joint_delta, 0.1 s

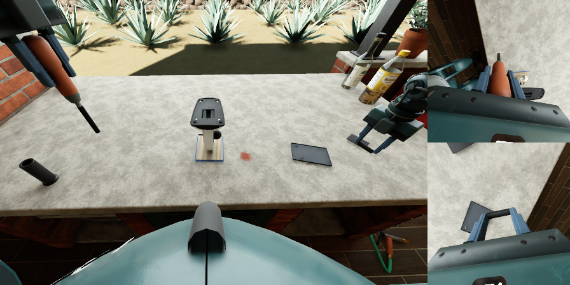R joints 76 72 -79 73 -94 87 64, 462 -536 132, 0 -1 -100, -89 -45 0, 48. L joints 131 54 -104 95 -64 107 112, 426 289 396, 0 0 -100, 94 -35 0, 34. Torso joints 367. Base. Camera 109 -2 534, 68 -2 -73, -3 -100 0

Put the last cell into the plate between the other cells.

R508479508564497520444494 L501500500500501501500466 B500500500
